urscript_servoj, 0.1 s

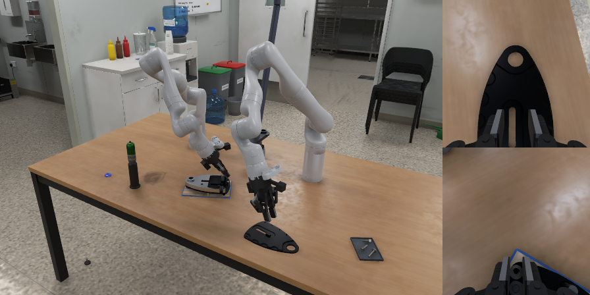R joints 7 55 -39 98 -1 48 112, 325 14 57, -49 30 -82, 54 84 -1, 13. L joints 34 44 38 95 -5 45 -82, 565 348 102, 6 37 -93, 99 -16 0, 27. Camera 1561 783 844, -77 -49 -42, -54 84 0
servoj([0.1270, 0.9648, -0.6853, 1.7077, -0.0227, 0.8452, 1.9523]) # right
rq_move(215) # right
servoj([0.6000, 0.7737, 0.6676, 1.6654, -0.0905, 0.7934, -1.4396]) # left
rq_move(176) # left

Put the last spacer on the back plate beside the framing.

rq_move(194) # right
